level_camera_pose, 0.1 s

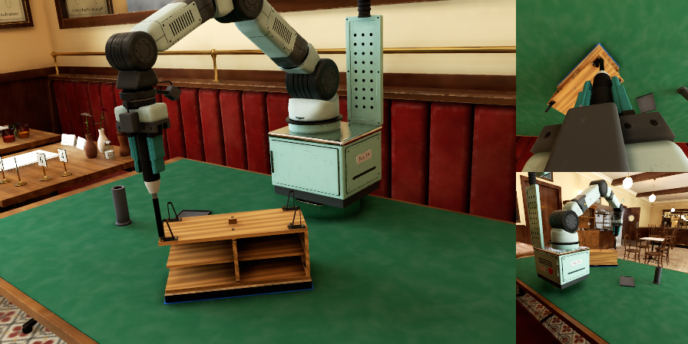R -237 276 985, 2 100 -1, -88 2 47, 33. Camera 573, -2 30 95, 100 8 0
R441569496502600499412502547033

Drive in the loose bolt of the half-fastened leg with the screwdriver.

R441569497502600499412502547000
